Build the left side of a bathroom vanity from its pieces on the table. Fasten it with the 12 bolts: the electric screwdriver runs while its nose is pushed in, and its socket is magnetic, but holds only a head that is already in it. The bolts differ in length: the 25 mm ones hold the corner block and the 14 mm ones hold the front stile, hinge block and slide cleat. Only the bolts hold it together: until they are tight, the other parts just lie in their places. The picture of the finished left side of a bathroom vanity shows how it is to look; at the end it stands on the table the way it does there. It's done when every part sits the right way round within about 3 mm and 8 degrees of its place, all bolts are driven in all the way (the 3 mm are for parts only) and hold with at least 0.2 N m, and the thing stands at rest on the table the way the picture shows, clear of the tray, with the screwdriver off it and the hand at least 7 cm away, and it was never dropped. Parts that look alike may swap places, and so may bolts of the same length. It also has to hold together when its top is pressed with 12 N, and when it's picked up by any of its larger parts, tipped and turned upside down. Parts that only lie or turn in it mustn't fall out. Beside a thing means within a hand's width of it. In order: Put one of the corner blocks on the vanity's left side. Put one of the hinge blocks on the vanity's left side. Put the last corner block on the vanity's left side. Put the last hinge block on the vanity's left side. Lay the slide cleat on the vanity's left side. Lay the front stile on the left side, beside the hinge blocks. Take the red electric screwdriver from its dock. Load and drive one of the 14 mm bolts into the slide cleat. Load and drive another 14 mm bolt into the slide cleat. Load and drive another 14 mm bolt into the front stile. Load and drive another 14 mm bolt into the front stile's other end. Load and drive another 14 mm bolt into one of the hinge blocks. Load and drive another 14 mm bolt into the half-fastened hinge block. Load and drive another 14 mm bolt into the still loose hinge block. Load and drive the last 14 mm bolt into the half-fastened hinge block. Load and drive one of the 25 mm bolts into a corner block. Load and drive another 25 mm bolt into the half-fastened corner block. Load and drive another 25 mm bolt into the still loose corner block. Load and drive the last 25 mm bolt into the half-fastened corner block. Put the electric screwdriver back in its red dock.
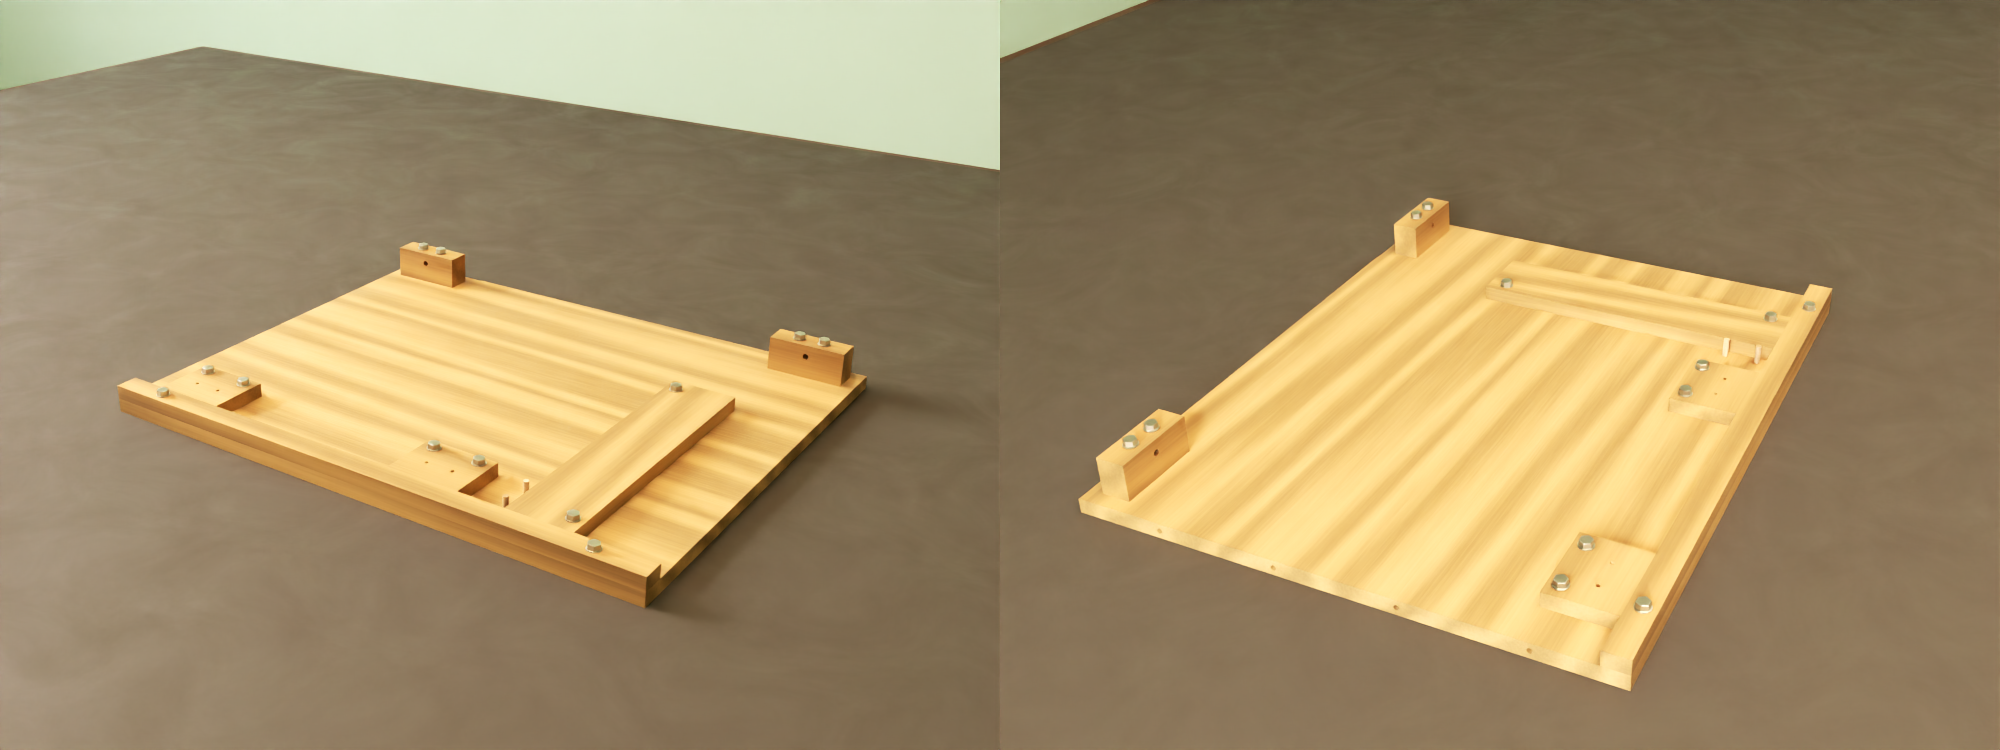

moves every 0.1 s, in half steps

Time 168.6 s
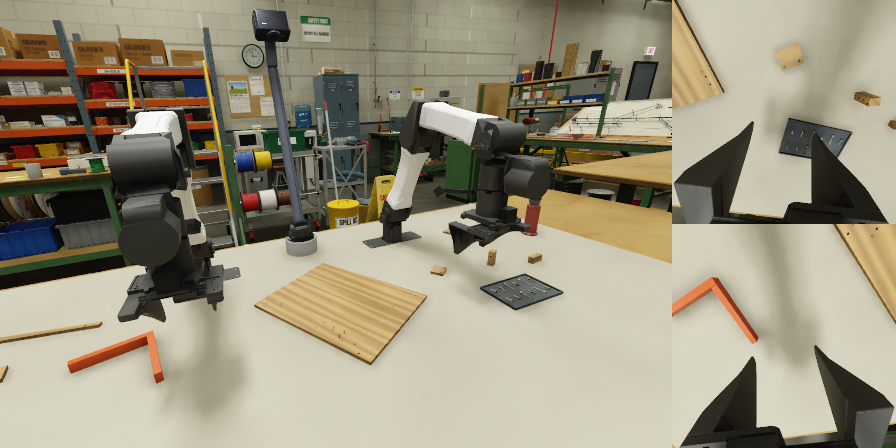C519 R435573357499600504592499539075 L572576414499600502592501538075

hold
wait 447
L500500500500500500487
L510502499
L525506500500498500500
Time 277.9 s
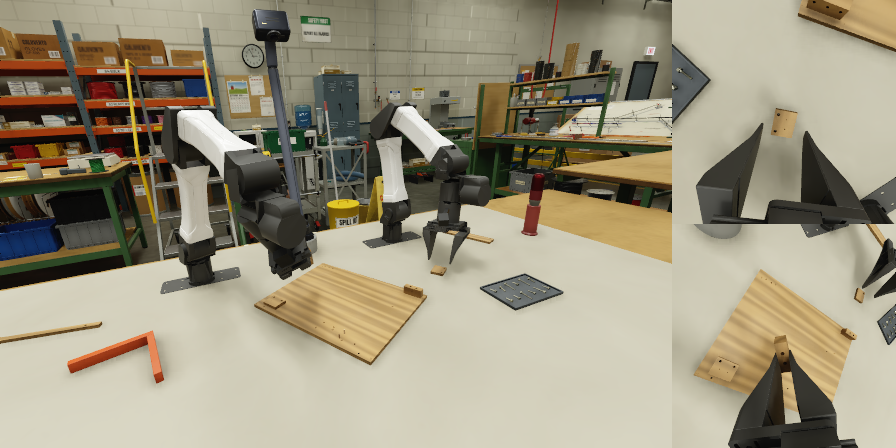C519 R480571404538581545589455506013 L561592432490598486418500557052

R520536546483470512500
R524546566475460515500
R523550577468452517500
R520550580463448516500
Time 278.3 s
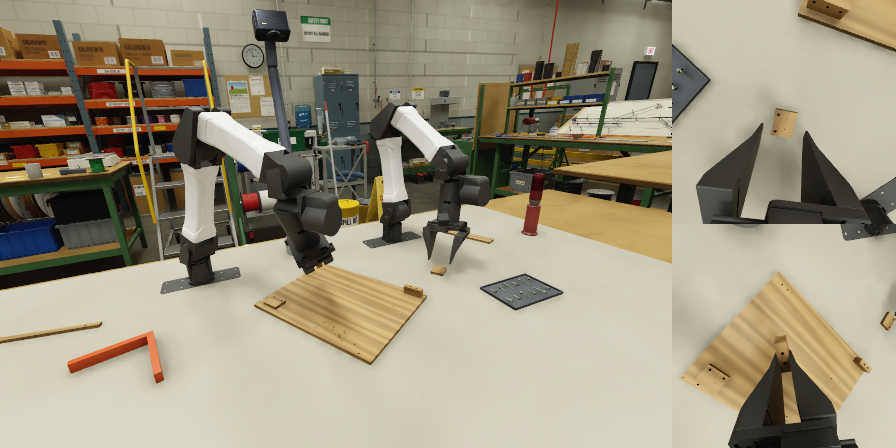C519 R484579415520590539588466534013 L561592432490598486418500557052

R518550580463448515500
R516546579461448511500
R513542578463450508500
R510534573464452506500
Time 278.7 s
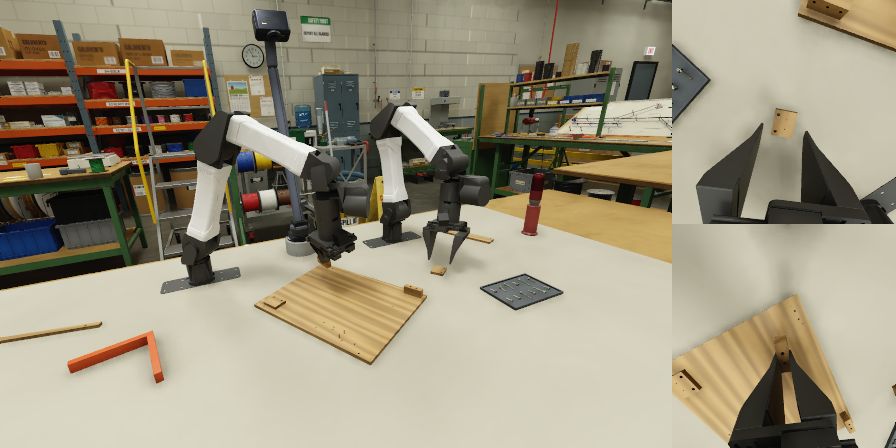C519 R487587430502598519572485568013 L561592432490598486418500557052

R508528563470460504500
R506518549477470501500
R504512532485482501500
R503506516494492500500
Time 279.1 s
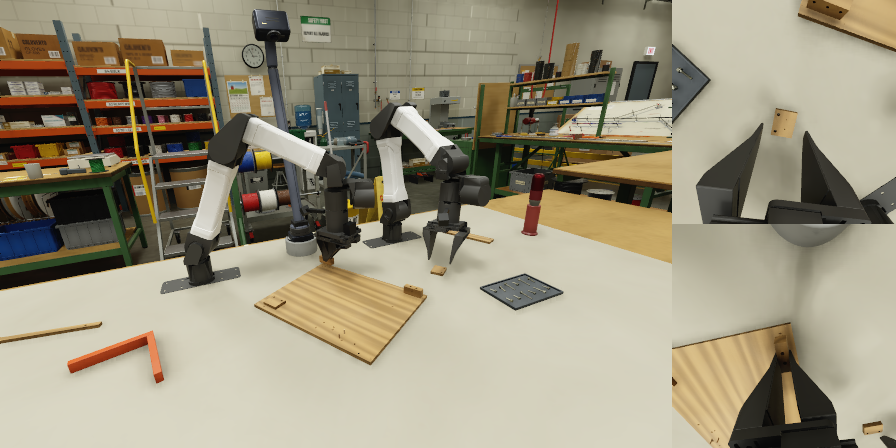C519 R488591440498600503556498583013 L561592432490598486418500557052

hold
R503500501
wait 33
R503502497 L498504501
R499508492498500501500 L499514503
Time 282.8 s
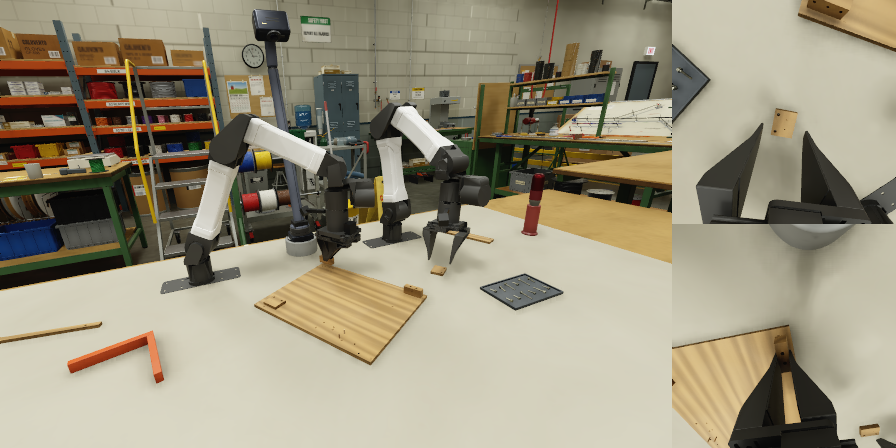C519 R488592440498600503556499583013 L561592432490598486418500557052

R499514490 L501524504501500502500
R497516492 L499532503501500504500
R498514494499500503500 L499534503
R499510496 L499526503
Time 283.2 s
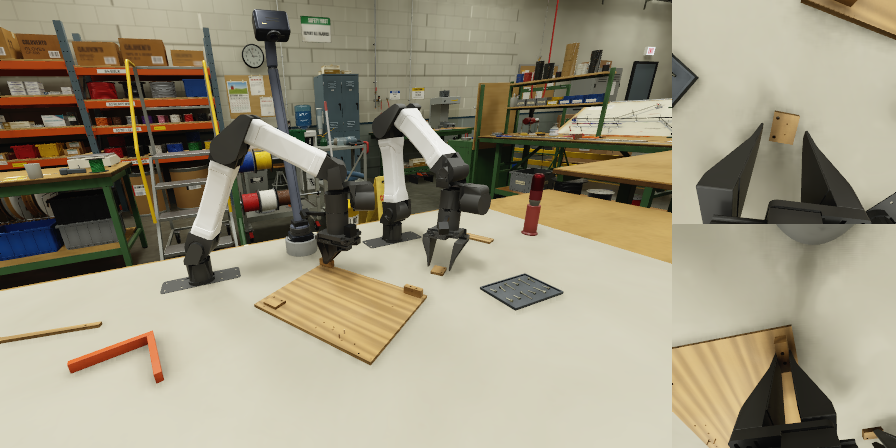C519 R487594440498600502555500583013 L562598433489598486418498557052

L500516500
hold
L498504501
hold
